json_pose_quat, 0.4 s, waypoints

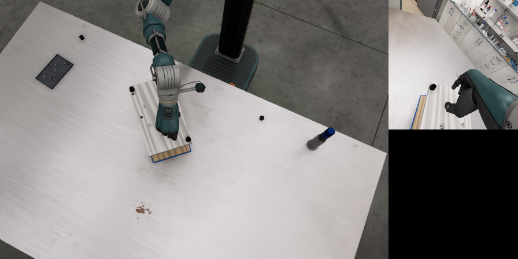R 721 67 221, 0 2 -100, 92 40 1, 21, tips 15 21 124, 15 72 125, 7 43 74, -10 41 66, -21 39 60. Base. Camera 1006 275 1310, -28 -13 -95, -44 90 1
{"arm": {"position": [0.721, 0.067, 0.221], "rotation": [0.006, -0.549, -0.836, -0.010], "gripper": 0.021, "thumb": [0.015, 0.021, 0.124], "index": [0.015, 0.072, 0.125], "middle": [0.007, 0.043, 0.074], "ring": [-0.010, 0.041, 0.066], "little": [-0.021, 0.039, 0.060]}, "base": [0.000, 0.000, 0.000]}

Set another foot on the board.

{"arm": {"position": [0.704, -0.091, 0.221], "rotation": [0.054, -0.677, -0.734, 0.006], "gripper": 0.022, "little": [-0.021, 0.039, 0.059]}}
